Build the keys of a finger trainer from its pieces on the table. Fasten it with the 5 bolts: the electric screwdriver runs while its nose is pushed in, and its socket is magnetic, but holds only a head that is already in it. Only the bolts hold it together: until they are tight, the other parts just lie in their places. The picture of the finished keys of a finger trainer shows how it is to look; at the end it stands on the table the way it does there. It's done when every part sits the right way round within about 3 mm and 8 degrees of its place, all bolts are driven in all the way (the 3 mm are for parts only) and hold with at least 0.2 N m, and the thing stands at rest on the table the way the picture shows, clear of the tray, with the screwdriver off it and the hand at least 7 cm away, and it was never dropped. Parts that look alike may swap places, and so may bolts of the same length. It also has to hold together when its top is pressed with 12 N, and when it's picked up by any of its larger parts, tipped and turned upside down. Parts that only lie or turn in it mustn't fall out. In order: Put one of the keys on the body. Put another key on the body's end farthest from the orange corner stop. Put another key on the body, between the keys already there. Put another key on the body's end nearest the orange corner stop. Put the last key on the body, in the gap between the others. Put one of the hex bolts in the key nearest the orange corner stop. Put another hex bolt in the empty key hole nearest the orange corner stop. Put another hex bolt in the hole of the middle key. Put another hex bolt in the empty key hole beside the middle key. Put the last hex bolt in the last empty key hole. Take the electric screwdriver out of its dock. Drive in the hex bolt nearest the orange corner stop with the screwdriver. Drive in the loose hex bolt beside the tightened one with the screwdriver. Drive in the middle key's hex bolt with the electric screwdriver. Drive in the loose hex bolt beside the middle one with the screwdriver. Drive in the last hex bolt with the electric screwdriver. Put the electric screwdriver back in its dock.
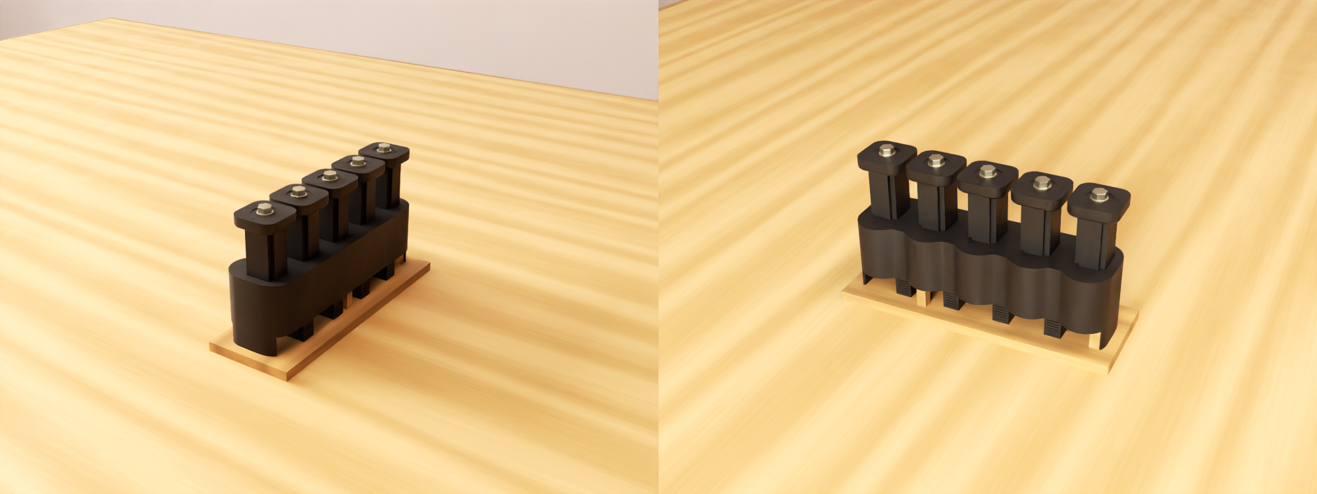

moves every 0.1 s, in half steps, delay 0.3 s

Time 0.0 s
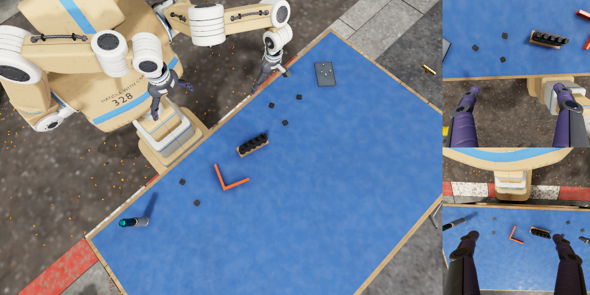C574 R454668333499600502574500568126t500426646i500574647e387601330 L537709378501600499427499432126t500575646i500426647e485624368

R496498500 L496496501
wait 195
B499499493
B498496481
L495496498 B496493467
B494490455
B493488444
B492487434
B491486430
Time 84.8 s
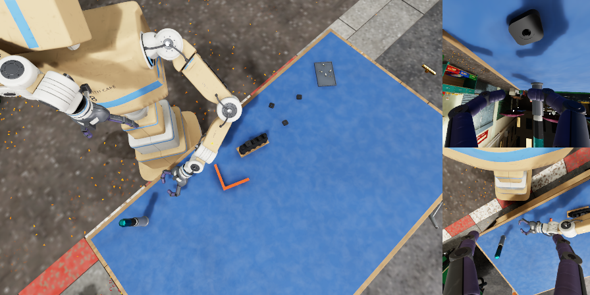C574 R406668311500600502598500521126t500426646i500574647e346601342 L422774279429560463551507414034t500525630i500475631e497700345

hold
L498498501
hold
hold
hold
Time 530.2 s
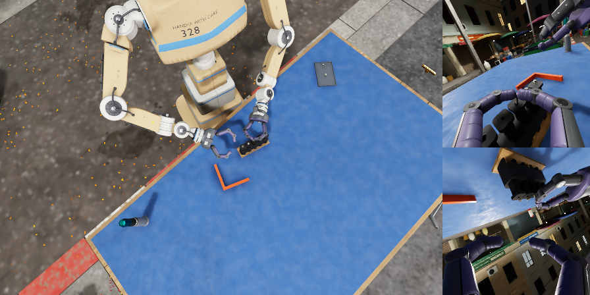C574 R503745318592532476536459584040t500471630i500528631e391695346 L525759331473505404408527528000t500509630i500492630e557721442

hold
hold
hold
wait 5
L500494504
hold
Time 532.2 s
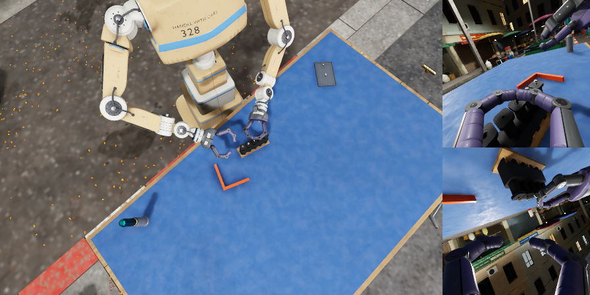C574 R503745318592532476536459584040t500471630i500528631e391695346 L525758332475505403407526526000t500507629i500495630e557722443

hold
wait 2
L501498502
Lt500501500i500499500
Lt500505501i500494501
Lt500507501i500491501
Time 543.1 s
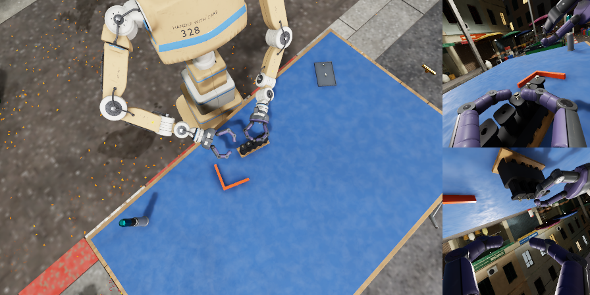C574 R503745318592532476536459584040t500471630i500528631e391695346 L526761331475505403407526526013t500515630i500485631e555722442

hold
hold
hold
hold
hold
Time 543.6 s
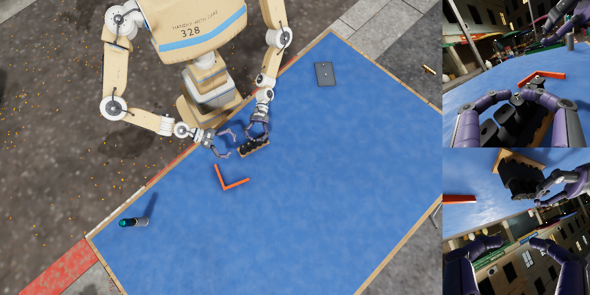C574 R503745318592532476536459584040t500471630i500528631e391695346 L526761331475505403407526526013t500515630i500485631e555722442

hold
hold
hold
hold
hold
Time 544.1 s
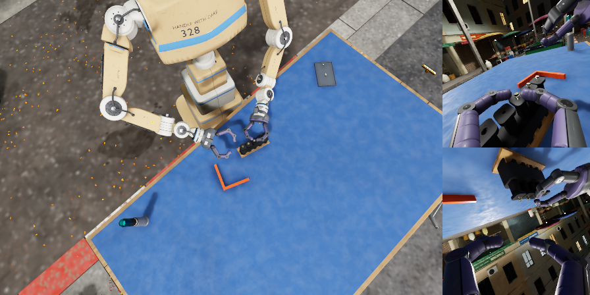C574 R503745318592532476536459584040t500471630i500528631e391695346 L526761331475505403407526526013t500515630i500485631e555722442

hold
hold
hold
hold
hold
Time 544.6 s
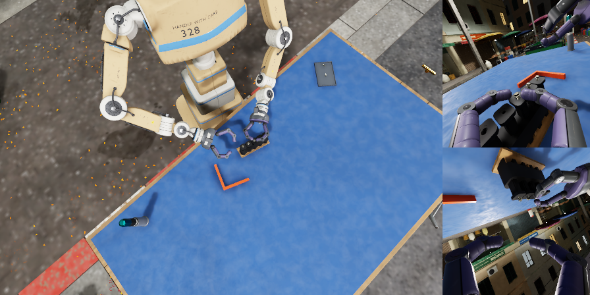C574 R503745318592532476536459584040t500471630i500528631e391695346 L526761331475505403407526526013t500515630i500485631e555722442

hold
hold
hold
hold
hold
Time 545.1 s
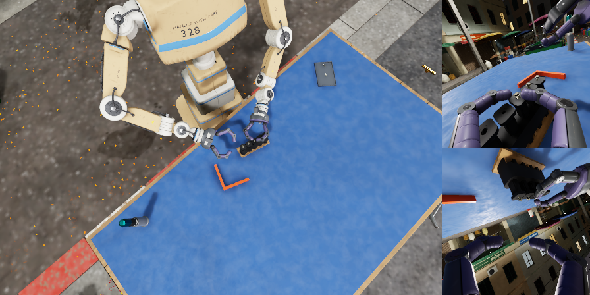C574 R503745318592532476536459584040t500471630i500528631e391695346 L526761331475505403407526526013t500515630i500485631e555722442

hold
hold
hold
hold
hold
hold
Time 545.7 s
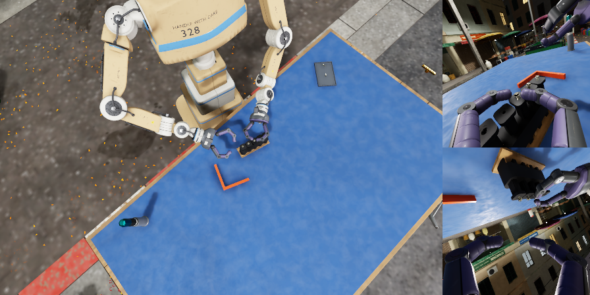C574 R503745318592532476536459584040t500471630i500528631e391695346 L526761331475505403407526526013t500515630i500485631e555722442

hold
hold
hold
hold
hold
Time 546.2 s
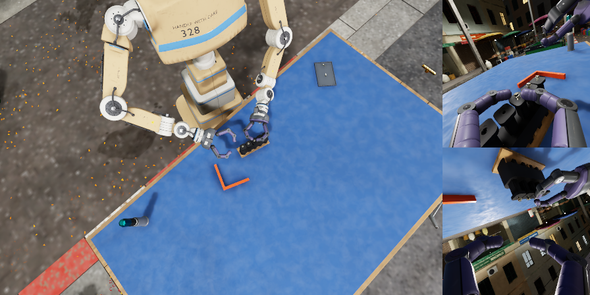C574 R503745318592532476536459584040t500471630i500528631e391695346 L526761331475505403407526526013t500515630i500485631e555722442

hold
hold
hold
hold
hold
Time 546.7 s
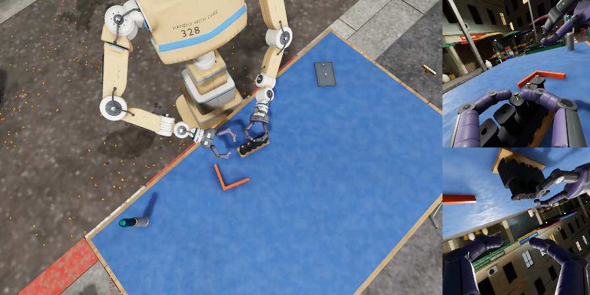C574 R503745318592532476536459584040t500471630i500528631e391695346 L526761331475505403407526526013t500515630i500485631e555722442

hold
hold
hold
hold
hold
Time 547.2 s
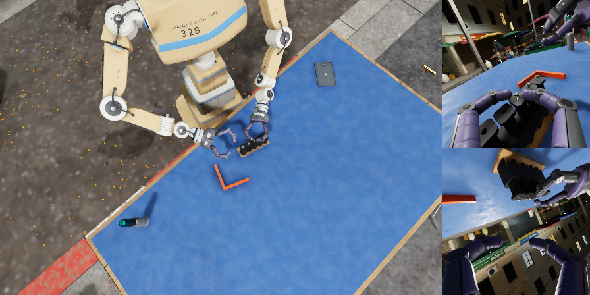C574 R503745318592532476536459584040t500471630i500528631e391695346 L526761331475505403407526526013t500515630i500485631e555722442

hold
hold
hold
hold
hold
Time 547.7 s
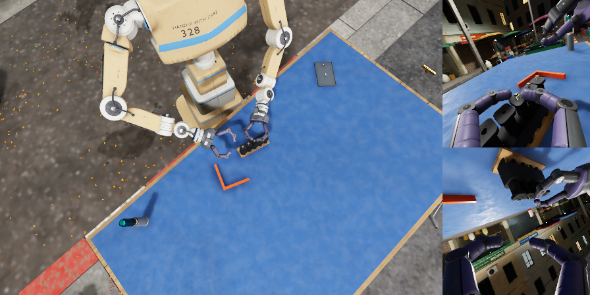C574 R503745318592532476536459584040t500471630i500528631e391695346 L526761331475505403407526526013t500515630i500485631e555722442

hold
hold
hold
hold
hold
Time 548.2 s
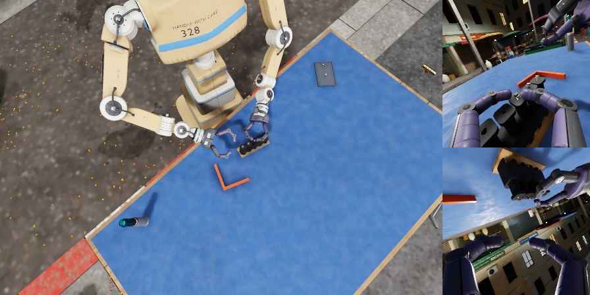C574 R503745318592532476536459584040t500471630i500528631e391695346 L526761331475505403407526526013t500515630i500485631e555722442

hold
hold
hold
hold
hold
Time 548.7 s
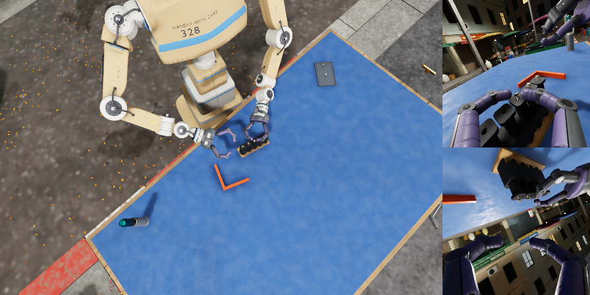C574 R503745318592532476536459584040t500471630i500528631e391695346 L526761331475505403407526526013t500515630i500485631e555722442

hold
hold
hold
hold
hold
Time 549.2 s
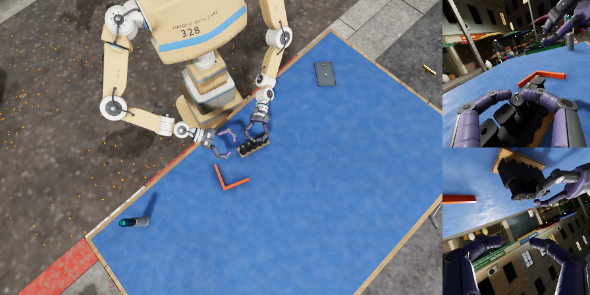C574 R503745318592532476536459584040t500471630i500528631e391695346 L526761331475505403407526526013t500515630i500485631e555722442

hold
hold
hold
hold
hold
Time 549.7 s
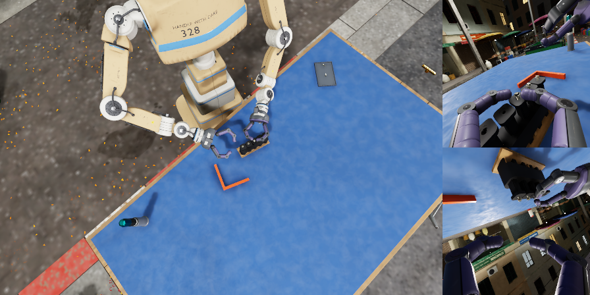C574 R503745318592532476536459584040t500471630i500528631e391695346 L526761331475505403407526526013t500515630i500485631e555722442

hold
hold
hold
hold
hold
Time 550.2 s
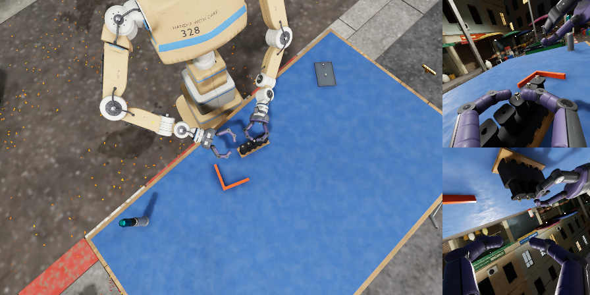C574 R503745318592532476536459584040t500471630i500528631e391695346 L526761331475505403407526526013t500515630i500485631e555722442

hold
hold
hold
hold
hold
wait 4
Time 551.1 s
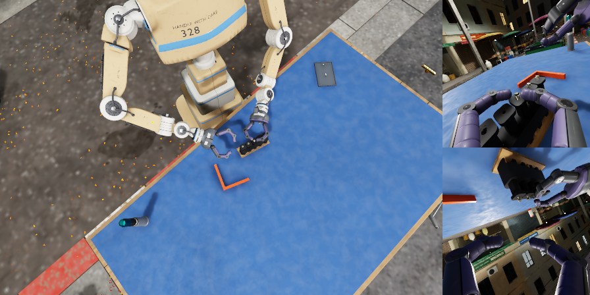C574 R503745318592532476536459584040t500471630i500528631e391695346 L526761331475505403407526526013t500515630i500485631e555722442

hold
hold
hold
hold
hold
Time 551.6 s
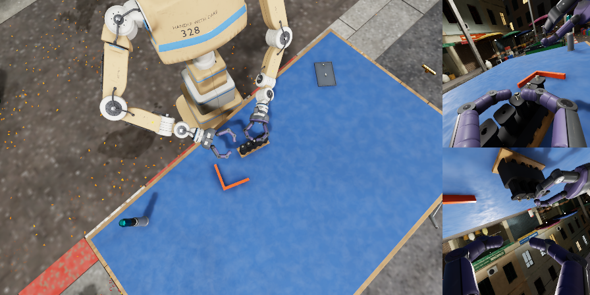C574 R503745318592532476536459584040t500471630i500528631e391695346 L526761331475505403407526526013t500515630i500485631e555722442

hold
hold
hold
hold
hold
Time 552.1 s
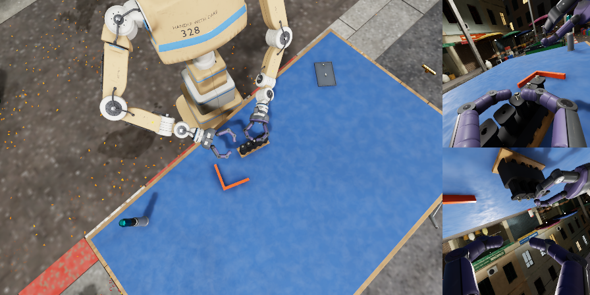C574 R503745318592532476536459584040t500471630i500528631e391695346 L526761331475505403407526526013t500515630i500485631e555722442

hold
hold
hold
hold
hold
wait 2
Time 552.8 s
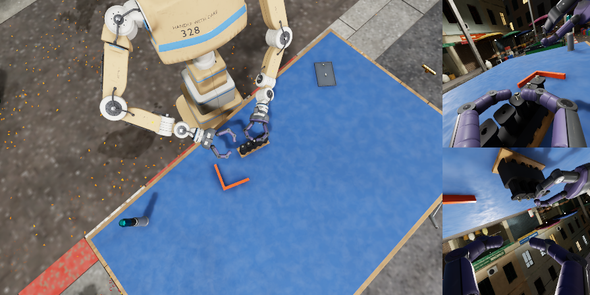C574 R503745318592532476536459584040t500471630i500528631e391695346 L526761331475505403407526526013t500515630i500485631e555722442

hold
hold
hold
hold
hold
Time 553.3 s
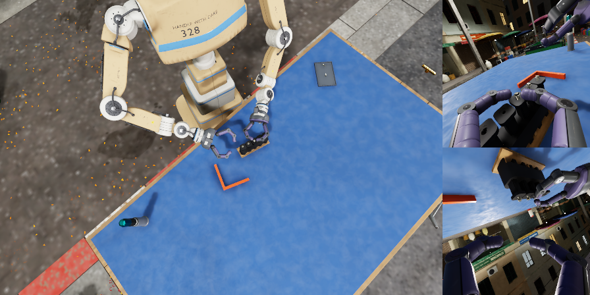C574 R503745318592532476536459584040t500471630i500528631e391695346 L526761331475505403407526526013t500515630i500485631e555722442

hold
hold
hold
hold
hold
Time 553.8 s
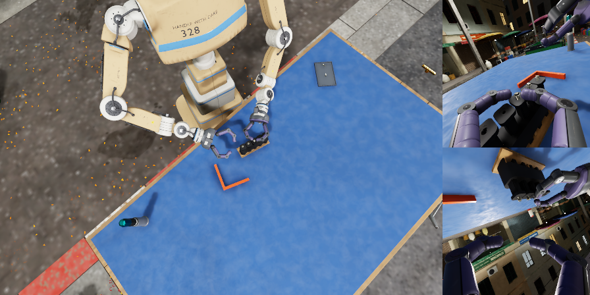C574 R503745318592532476536459584040t500471630i500528631e391695346 L526761331475505403407526526013t500515630i500485631e555722442

hold
hold
hold
hold
hold
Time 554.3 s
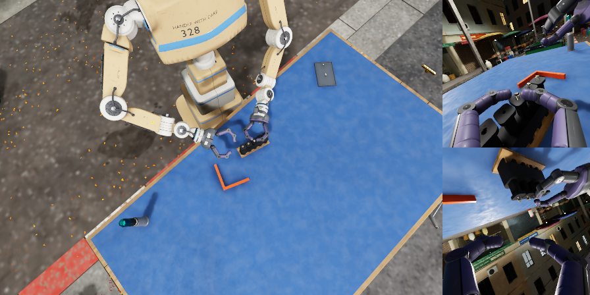C574 R503745318592532476536459584040t500471630i500528631e391695346 L526761331475505403407526526013t500515630i500485631e555722442

hold
hold
hold
hold
hold
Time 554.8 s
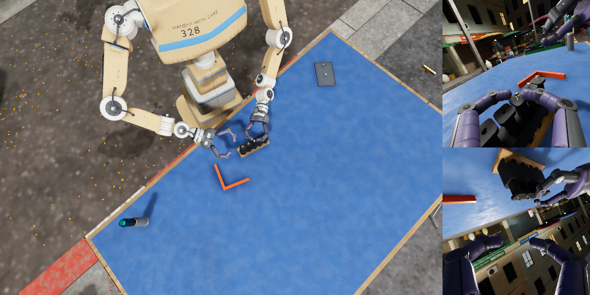C574 R503745318592532476536459584040t500471630i500528631e391695346 L526761331475505403407526526013t500515630i500485631e555722442

hold
hold
hold
hold
hold
hold
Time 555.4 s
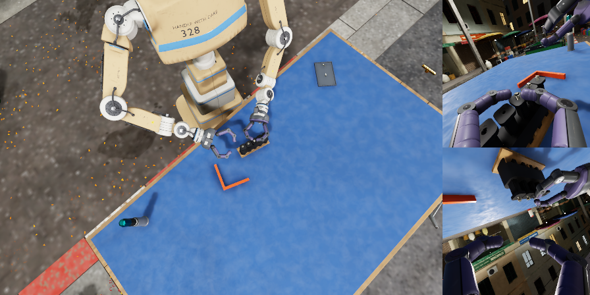C574 R503745318592532476536459584040t500471630i500528631e391695346 L526761331475505403407526526013t500515630i500485631e555722442

hold
hold
hold
hold
hold
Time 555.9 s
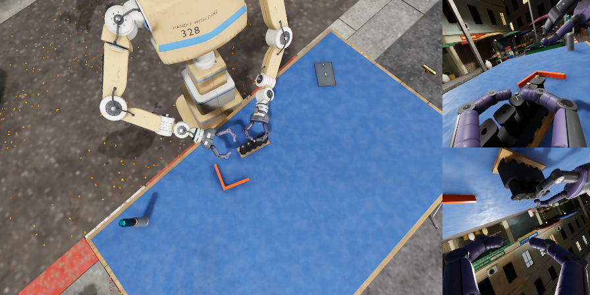C574 R503745318592532476536459584040t500471630i500528631e391695346 L526761331475505403407526526013t500515630i500485631e555722442

hold
hold
hold
hold
hold
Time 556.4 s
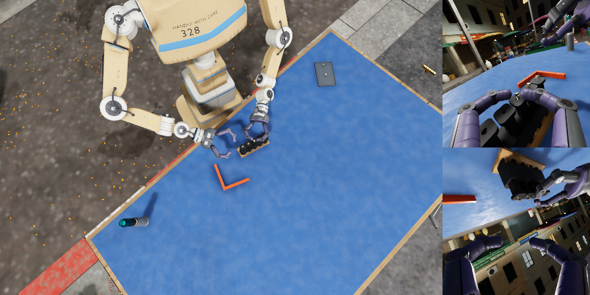C574 R503745318592532476536459584040t500471630i500528631e391695346 L526761331475505403407526526013t500515630i500485631e555722442

hold
hold
hold
hold
hold
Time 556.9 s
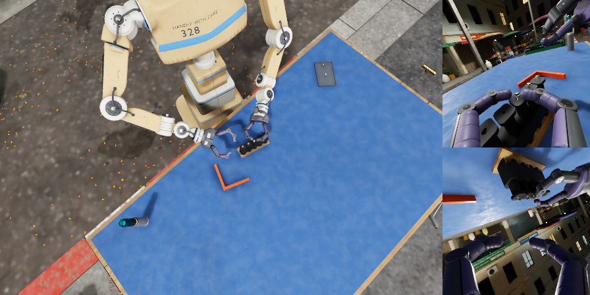C574 R503745318592532476536459584040t500471630i500528631e391695346 L526761331475505403407526526013t500515630i500485631e555722442

hold
hold
hold
hold
hold
hold
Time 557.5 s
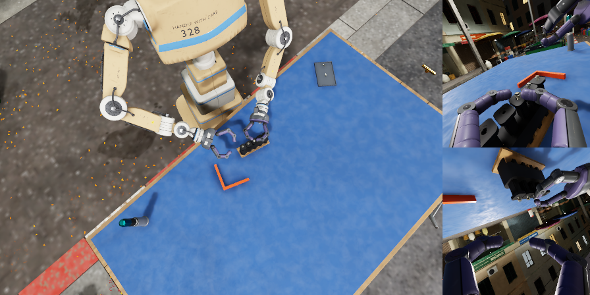C574 R503745318592532476536459584040t500471630i500528631e391695346 L526761331475505403407526526013t500515630i500485631e555722442

hold
hold
hold
hold
hold
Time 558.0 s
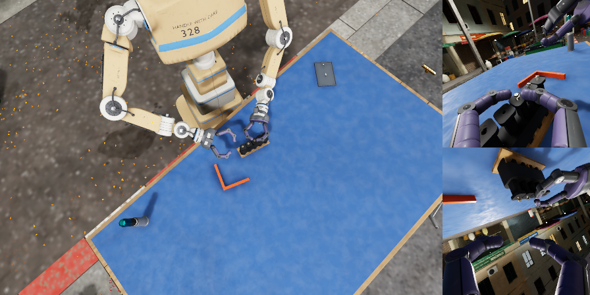C574 R503745318592532476536459584040t500471630i500528631e391695346 L526761331475505403407526526013t500515630i500485631e555722442

hold
hold
hold
hold
hold
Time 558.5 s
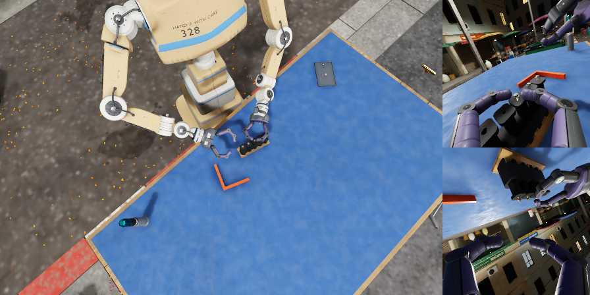C574 R503745318592532476536459584040t500471630i500528631e391695346 L526761331475505403407526526013t500515630i500485631e555722442

hold
hold
hold
hold
hold
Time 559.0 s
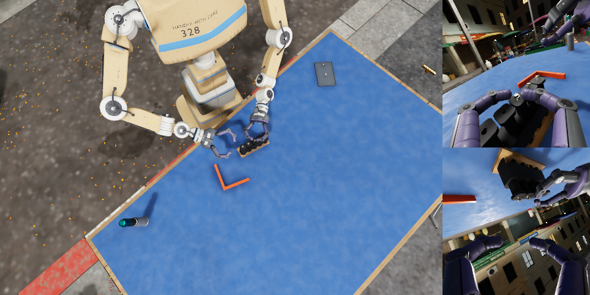C574 R503745318592532476536459584040t500471630i500528631e391695346 L526761331475505403407526526013t500515630i500485631e555722442

hold
hold
hold
hold
hold
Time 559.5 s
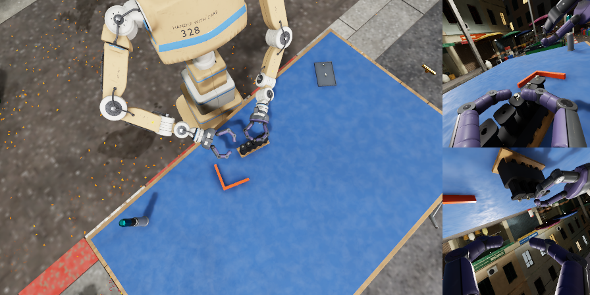C574 R503745318592532476536459584040t500471630i500528631e391695346 L526761331475505403407526526013t500515630i500485631e555722442

hold
hold
hold
hold
hold
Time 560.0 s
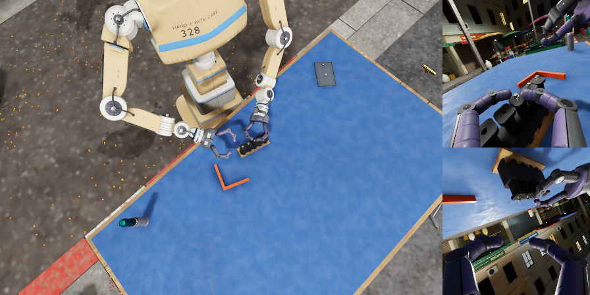C574 R503745318592532476536459584040t500471630i500528631e391695346 L526761331475505403407526526013t500515630i500485631e555722442

hold
hold
hold
hold
hold
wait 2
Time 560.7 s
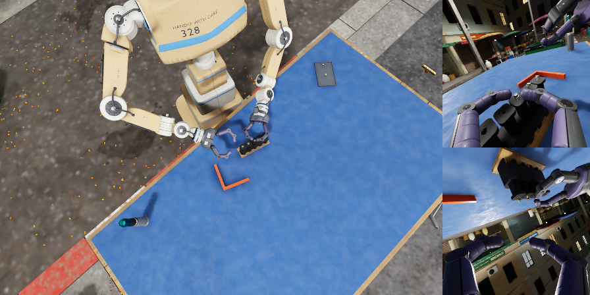C574 R503745318592532476536459584040t500471630i500528631e391695346 L526761331475505403407526526013t500515630i500485631e555722442

hold
hold
hold
hold
hold
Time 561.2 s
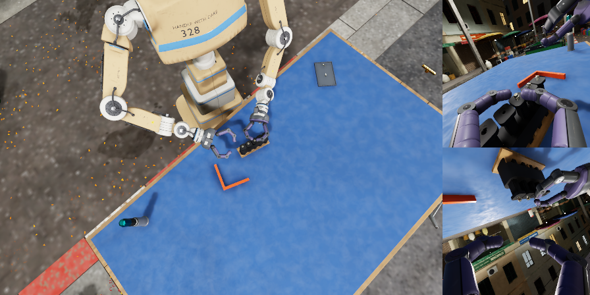C574 R503745318592532476536459584040t500471630i500528631e391695346 L526761331475505403407526526013t500515630i500485631e555722442

hold
hold
hold
hold
hold
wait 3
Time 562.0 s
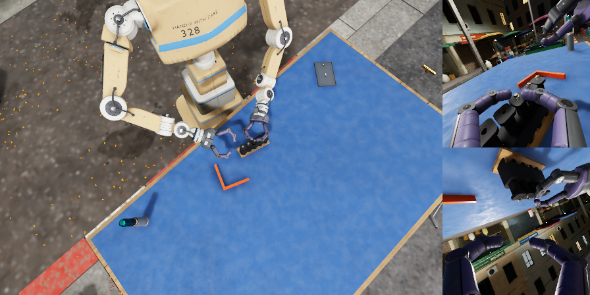C574 R503745318592532476536459584040t500471630i500528631e391695346 L526761331475505403407526526013t500515630i500485631e555722442

hold
hold
hold
hold
hold
hold
